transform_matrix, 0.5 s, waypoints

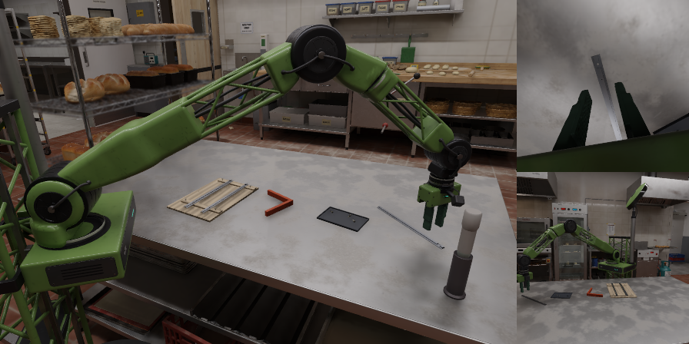R 1053 -118 47, 0 0 -100, -99 -14 0, 37. Base. Camera 355 -861 601, 21 90 -38, 97 -23 -3
matrix: 0.141 -0.990 0.003 1.053 -0.990 -0.141 -0.001 -0.118 0.001 -0.003 -1.000 0.047; gripper: 0.037
base: 0.000 0.000 0.000

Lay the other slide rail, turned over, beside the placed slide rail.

matrix: 0.140 -0.990 -0.002 1.051 -0.990 -0.140 0.001 -0.104 -0.001 0.002 -1.000 0.052
